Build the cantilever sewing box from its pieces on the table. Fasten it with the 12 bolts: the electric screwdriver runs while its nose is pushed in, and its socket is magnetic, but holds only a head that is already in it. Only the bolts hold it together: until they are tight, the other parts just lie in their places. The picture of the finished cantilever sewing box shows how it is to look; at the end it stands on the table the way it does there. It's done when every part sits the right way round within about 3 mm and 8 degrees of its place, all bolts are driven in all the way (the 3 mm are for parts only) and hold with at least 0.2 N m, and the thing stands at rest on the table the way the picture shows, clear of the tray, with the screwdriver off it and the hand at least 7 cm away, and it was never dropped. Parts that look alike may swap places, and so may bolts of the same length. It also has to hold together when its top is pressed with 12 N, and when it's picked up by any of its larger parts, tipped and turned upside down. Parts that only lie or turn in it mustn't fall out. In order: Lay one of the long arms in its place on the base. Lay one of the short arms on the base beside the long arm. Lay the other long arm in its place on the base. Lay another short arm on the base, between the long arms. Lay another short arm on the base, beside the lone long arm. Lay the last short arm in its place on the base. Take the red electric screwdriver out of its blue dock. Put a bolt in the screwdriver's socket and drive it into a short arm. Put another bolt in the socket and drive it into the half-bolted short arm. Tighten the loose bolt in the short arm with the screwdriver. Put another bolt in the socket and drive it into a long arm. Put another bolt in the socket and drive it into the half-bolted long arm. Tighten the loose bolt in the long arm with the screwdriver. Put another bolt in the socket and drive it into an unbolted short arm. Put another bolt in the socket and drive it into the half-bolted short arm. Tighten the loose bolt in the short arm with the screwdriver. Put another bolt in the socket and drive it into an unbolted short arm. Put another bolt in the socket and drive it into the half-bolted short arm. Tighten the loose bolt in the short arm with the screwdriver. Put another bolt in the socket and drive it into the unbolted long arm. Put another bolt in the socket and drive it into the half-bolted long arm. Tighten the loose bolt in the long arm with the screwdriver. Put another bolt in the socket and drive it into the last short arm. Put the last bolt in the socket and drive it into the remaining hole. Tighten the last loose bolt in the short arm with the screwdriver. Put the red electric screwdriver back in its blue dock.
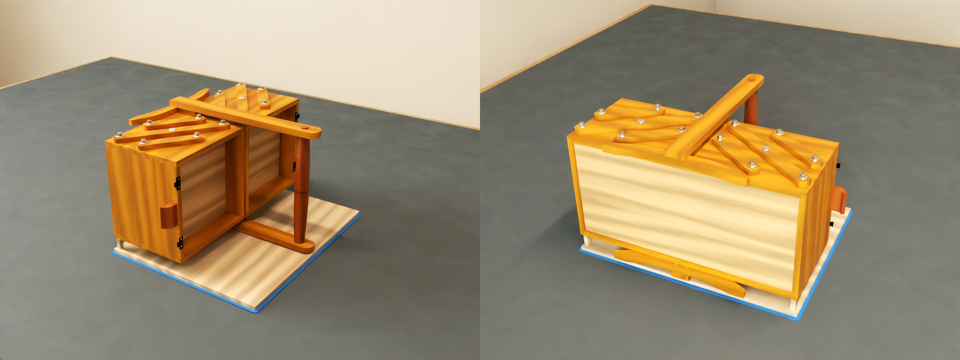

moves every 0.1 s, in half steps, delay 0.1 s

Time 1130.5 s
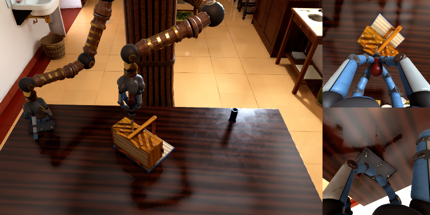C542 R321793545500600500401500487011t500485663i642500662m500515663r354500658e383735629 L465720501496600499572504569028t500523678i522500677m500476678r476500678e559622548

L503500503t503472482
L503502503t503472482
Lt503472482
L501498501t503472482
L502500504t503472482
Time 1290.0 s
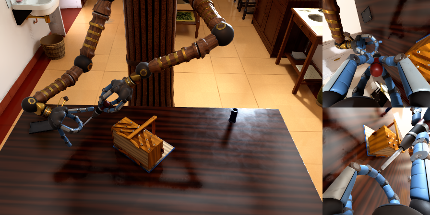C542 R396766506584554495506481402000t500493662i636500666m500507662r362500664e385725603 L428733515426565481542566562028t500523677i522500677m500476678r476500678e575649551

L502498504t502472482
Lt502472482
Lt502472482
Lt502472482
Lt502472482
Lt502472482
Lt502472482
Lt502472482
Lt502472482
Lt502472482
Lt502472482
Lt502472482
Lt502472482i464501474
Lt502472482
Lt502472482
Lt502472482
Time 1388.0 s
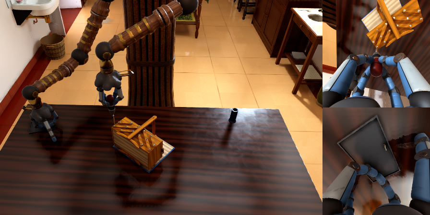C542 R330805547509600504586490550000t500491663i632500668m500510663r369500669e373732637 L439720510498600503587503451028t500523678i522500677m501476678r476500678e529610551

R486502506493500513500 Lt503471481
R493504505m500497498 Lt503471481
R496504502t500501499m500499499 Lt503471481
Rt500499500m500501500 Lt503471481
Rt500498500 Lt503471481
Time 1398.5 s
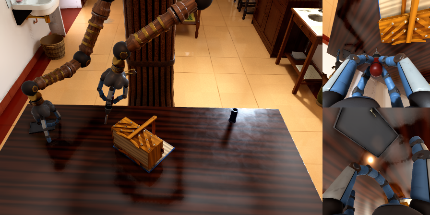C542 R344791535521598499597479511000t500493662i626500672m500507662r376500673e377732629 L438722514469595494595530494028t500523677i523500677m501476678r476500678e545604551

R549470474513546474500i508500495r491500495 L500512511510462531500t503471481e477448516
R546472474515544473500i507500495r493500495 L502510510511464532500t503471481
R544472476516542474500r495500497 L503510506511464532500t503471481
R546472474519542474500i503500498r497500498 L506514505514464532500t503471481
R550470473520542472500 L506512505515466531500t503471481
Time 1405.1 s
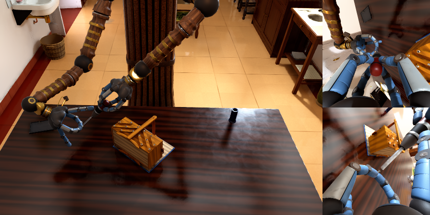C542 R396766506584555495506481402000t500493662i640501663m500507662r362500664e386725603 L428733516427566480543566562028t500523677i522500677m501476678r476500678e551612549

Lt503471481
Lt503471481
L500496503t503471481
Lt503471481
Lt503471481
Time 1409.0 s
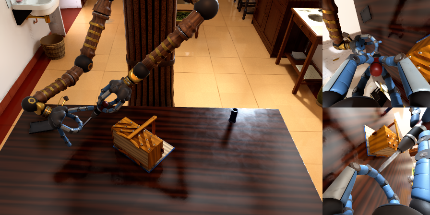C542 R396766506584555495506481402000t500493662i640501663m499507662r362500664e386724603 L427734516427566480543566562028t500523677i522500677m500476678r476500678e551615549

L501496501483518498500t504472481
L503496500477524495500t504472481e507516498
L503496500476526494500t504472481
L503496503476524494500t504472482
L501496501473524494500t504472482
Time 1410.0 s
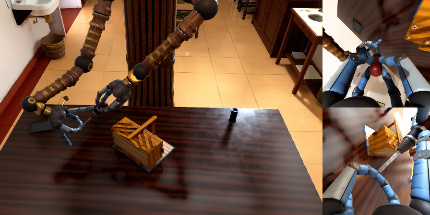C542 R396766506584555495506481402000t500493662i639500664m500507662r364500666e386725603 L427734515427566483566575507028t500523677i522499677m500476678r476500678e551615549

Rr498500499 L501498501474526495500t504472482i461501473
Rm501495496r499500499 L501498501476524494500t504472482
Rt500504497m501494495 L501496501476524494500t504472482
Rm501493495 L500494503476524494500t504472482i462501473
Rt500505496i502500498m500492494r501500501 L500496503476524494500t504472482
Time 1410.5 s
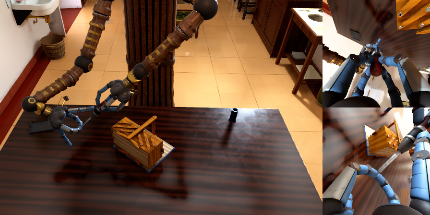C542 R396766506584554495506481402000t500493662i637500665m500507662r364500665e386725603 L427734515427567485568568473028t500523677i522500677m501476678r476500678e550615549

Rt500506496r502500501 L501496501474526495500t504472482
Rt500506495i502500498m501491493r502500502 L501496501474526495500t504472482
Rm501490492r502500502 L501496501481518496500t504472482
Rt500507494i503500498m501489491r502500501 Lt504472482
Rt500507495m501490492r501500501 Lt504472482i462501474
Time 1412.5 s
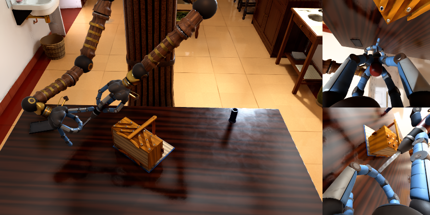C542 R396766506584554495506481402000t500493663i636500666m500507663r367500668e386725603 L426734515428568486564556447028t500523677i522500677m501476678r476500678e549614549

Rt500504497i502500498m501494496r499500500 Lt504472482
Rt500503498i502500498m501495497r497500498 Lt504472482
Ri503500497r497500497 Lt504472482r535499476
Ri505500496r496500497 L502496504507492504500t504472482
L502498504516484506500t504472482
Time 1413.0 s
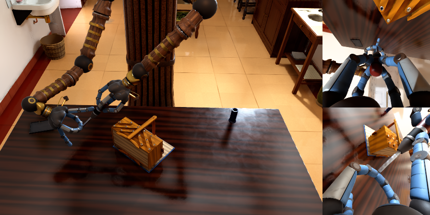C542 R396766506584554495506481402000t500493663i636500666m500507663r365500666e386725603 L426734515428568486564556448028t500523677i522500677m501476678r476500678e549614549

Rt500504497m501495496 L502498504521478506500t504472482i462500473m499543467
L502498504526476507500t504472482
Rt500505496m501494495r501500501 L500498503526476507500t504472482
Ri502500498m501493494r502500501 L501500501524474509500t504472482i461500473m499543468
Rt500506495i501500499m501492493r502500502 L502498504524474509500t504472482
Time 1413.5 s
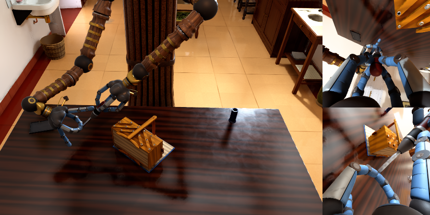C542 R396766506584555495506481402000t500493663i638500664m500507663r363500665e386725603 L426734515427567485569569477028t500523677i522500677m501476678r476500678e550615549

R503496503m501491493r502500501 L502500504523476508500t504472482
Rm501490492r502500501 L500498503519482506500t504472482
R503498503m501491493 L502496504513488504500t504472482i462501473
Rt500502498i501500499m500496497r499500500 L501496501506494503500t504472482
Rt500499500i501500500m500501500r498500499 Lt504472482i461500473m499544467
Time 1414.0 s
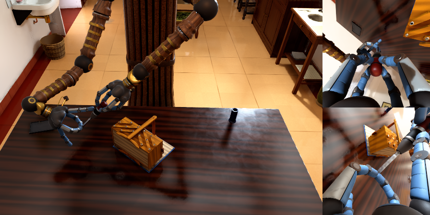C542 R396766506584555495506481402000t500493663i636500666m500507663r366500666e386725603 L426735515427566484567574501028t500523677i522500677m501476678r476500678e551616549

Lt504472482
Rt500498500i501500499m500502500 Lt504472482
Rt500497500i499500501m500503500 Lt504472483
Rt500495500m500505500r499500499 Lt504472482m499543468
Rt500494500i505500496m500506500r495500496 Lt504472482
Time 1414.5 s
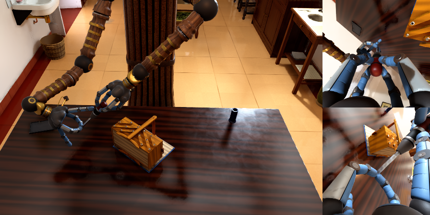C542 R396766506584554495506481402000t500490663i636500666m500510663r364500666e386725603 L426735515427566484567574502028t500523677i522499677m500476678r476500678e551616548

Rt500496500i503500498r493500494 Lt504472482m500543467
Ri506500495r493500494 Lt504472482
Ri506500495r495500496 Lt504472482i462501473
Ri506500494r496500497 Lt504472482
Lt504472482
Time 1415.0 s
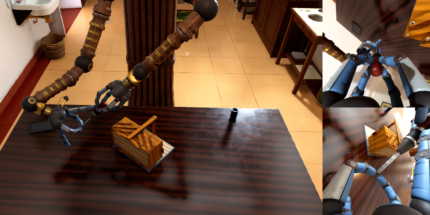C542 R396766506584554495506481402010t500485663i643500660m500515663r356500659e386725603 L426735515427566484567574502028t500523677i522500677m500476678r476500678e551616548

R492492503i503500497 Lt504472482
R479486505i503500497 L504496504t504472482
R467486513511506502500i503500497e473486497 L517494505t504472482
R458494521526514507500i503500497e462486506 L531492504t504472482
R452502529536522511500i503500497e455486516 L538482506497504492500t504472482
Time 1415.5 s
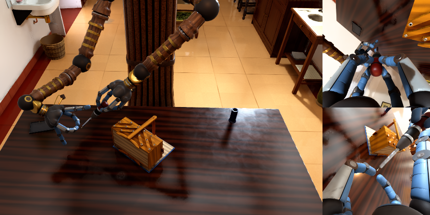C542 R390765508583556496503487401011t500485663i640500662m500515663r354500657e383724603 L428734515427566484567574502028t500523677i522500677m500476678r476500678e552616549

R450508533542526514500i503500497e451484520 L537470507495512479500t504472482
R449512535544528514500i503500497e450484522 L527456506494518468500t504472482i462500474
R453512533544530514500i503500497e450484522 L517452508494522462500t504472482
R455510531543532515500i504500497e450482525 L510448507494524459500t504472482e428418531
R457508529542534517500e450478525 L512450505496526458500t504472482i462501473e442444525
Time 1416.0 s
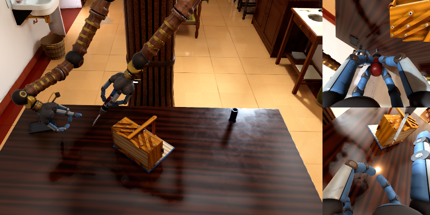C542 R376768516574568500476526407011t500485663i638500665m500515663r354500657e371721610 L436726516444582490582555488028t500523678i522500677m500476678r476500678e544596554

R462508530540536518500e451478523 L511450502496526458500t504472482e460474514
R463508528539536517500i505500496e458478519 L513452504497526459500t504472482e472498504
R464508527537536516500i505500496e465480514 L516454504500526462500t504472482i462500474e480514495
R464508527538538518500i504500496 L516458504503526465500t504472482e483528489
R464508527536540520500e475486512 L520466505503522470500t504472482e485532486
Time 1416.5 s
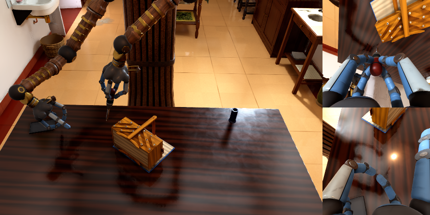C542 R364772524562578504441550437011t500485663i644500659m500515663r354500657e359717618 L440714517476597498591522465028t500523677i522500677m501476678r476500678e535587558

R466510525533540520500i503500497 L523476508505520474500t504472482i462500473e488532486
R464508527533540520500e485490508 L519492506503516479500t504472482e482536487
R467508527530542520500 L512510505504512484500t504472482
R466508525529544522500e482488511 L506516503502506491500t504472482e482540487
R466510525529544522500 L503514503500502497500t504472482e494538486
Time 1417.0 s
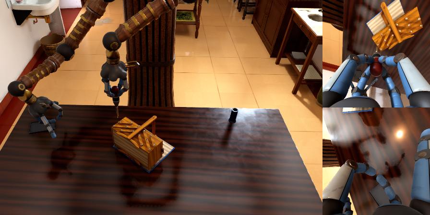C542 R353776531549587508415549483011t500485663i644500660m500515663r354500657e355716623 L445713518496600504587505452028t500523677i522500677m501476678r476500678e532593556

R466508525526544522500e488490508 L503510503t504472482i461500473
R468510525523544522500 Lt504472482
R464508527524546525500 Lt504472482
R467510527522546523500 Lt504472482i462500473
R464510527519546523500 Lt504472482
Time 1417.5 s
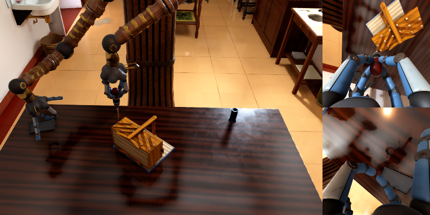C542 R342779537534593513410528533011t500485663i644500660m500515663r354500657e353716627 L445715518497600504587505451028t500523677i522500677m501476678r476500678e532597554

R461510527519546523500 Lt504472482
R461508527518548525500e499502504 Lt504472482i461500473
R463508528517548526500 Lt504472482
R462508530514548526500 Lt504472482
R459510533512548528500 Lt504472482i462500473
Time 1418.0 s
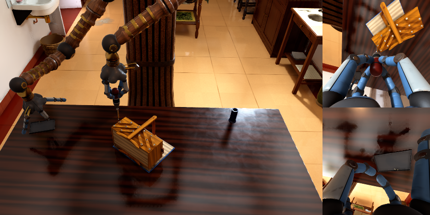C542 R331782544519597517432501574011t500485663i644500660m500515663r354500657e354718631 L445715518497600504587505451028t500523677i522500677m501476678r476500678e532597554

R456512533510546528500e503506511 Lt504472482
R457512531508544527500 Lt504472482
R459512530507540522500 Lt504472482i461500473
R463512528504534520500 Lt504472482
R473516524502528518500 Lt504472482
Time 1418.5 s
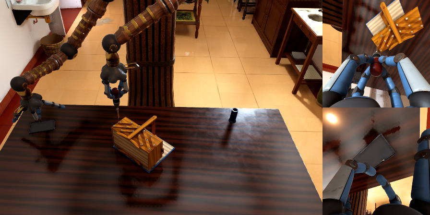C542 R318787553504598519471482594011t500485663i644500660m500515663r354500657e357722635 L445715518497600504587505451028t500523677i522500677m501476678r476500678e533597554

R481522518502524515500 Lt504472482
R490524510502514510500 Lt504472482
R499520504 Lt504472482
R500512503 Lt504472482
Lt504472482
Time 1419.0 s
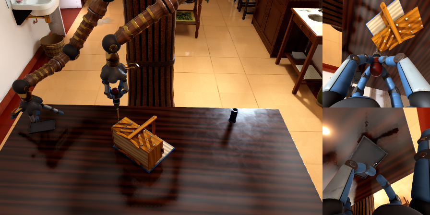C542 R313793556498598521487479597011t500485663i644500660m500515663r354500657e359724636 L445715518497600504587505451028t500523677i522500677m501476678r476500678e533597554

Lt504472482
Lt504472482
Lt504472482
Lt504472482
Lt504472482
Lt504472482
Lt504472482
Lt504472482
Lt504472482
Lt504472482
Lt504472482r535500476
Lt504472482
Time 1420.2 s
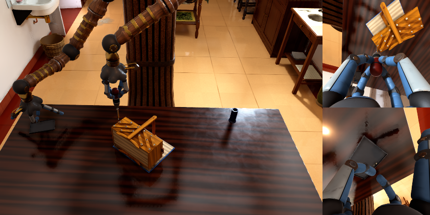C542 R313793556498598521487479597011t500485663i644500660m500515663r354500657e359724636 L445715518497600504587505451028t500523677i522500677m501476678r476500678e532597554

Lt504472482
Lt504472482i461500472m500543468
Lt504472482r535499476
Lt504472482
Lt504472482
Lt504472482
Lt504472482
Lt504472482
Lt504472482
Lt504472482
Lt504472482
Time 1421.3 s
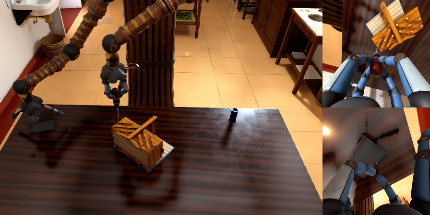C542 R313793556498598521487479597011t500485663i644500660m500515663r354500657e359724636 L445715518497600504587505451028t500523678i522500677m500476678r476500678e532597554

Lt504472482
Lt504472482
Lt504472482
Lt504472482
Lt504472482
Lt504472482
Lt504472482
Lt504472482
Lt504472482
Lt504472482
Lt504472482
Lt504472482
Lt504472482
Lt504472482
Lt504472482
Lt504472482
Lt504472482
Lt504472482
Lt504472482
Lt504472482
Lt504472482
Lt504472482
Lt504472482
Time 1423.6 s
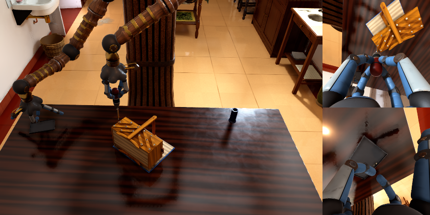C542 R313793556498598521487479597011t500485663i644500660m500515663r354500657e359724636 L445715518497600504587505451028t500523678i522500677m500476678r476500678e532597554

Lt504472482
Lt504472482
Lt504472482
Lt504472482
Lt504472482
Lt504472482
Lt504472482
Lt504472482
Lt504472482
Lt504472482
Lt504472482
Lt504472482
Lt504472482
Lt504472482
Lt504472482
Lt504472482
Lt504472482
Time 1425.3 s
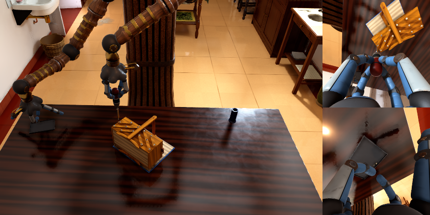C542 R313793556498598521487479597011t500485663i644500660m500515663r354500657e359724636 L445715518497600504587505451028t500523678i522500677m500476678r476500678e532597554

Lt504472482
Lt503472482
Lt503472482
Lt503472482
Lt503472482
Lt503472482
L506502503t503472482e500522492
L507506501t503472482e505532488
L508508500500500500500t503472482
L506506500t503472482e502528489
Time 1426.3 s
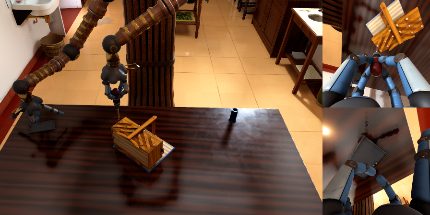C542 R313793556498598521487479597011t500485663i644500660m500515663r354500657e359724636 L445716518497600504587505451028t500523678i522500677m500476678r476500678e534599553

L503506503t503472482m501543468e504532487
L503506503t503472482
Lt503472482
Lt503472482i462500473m500543468
Lt503472482
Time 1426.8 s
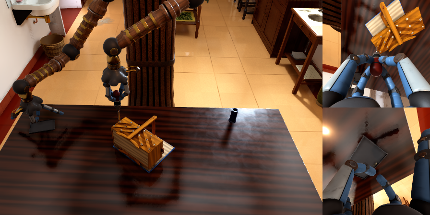C542 R313793556498598521487479597011t500485663i644500660m500515663r354500657e359724636 L446718517497600504587505451028t500523677i522500677m501476678r476500678e536603552

L503496503t503472482
Lt503472482i461499472
Lt503472482
Lt503472482
Lt503472482
Lt503472482
Lt503472482
Lt503472482
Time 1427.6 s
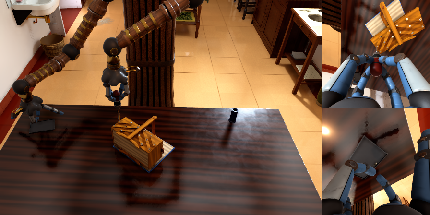C542 R313793556498598521487479597011t500485663i644500660m500515663r354500657e359724636 L446718517497600504587505451028t500523677i522500677m501476678r476500678e536603552

Lt503472482
Lt503472482
Lt503472482
Lt503472482
Lt503472482
Lt503472482
Lt503472482
Lt503472482
Lt503472482
Lt503472482
Lt503472482
Lt503472482
Lt503472482
Lt503472482
Lt503472482
Lt503472482
Lt503472482
L502500504t503472482
L502502504t503472482
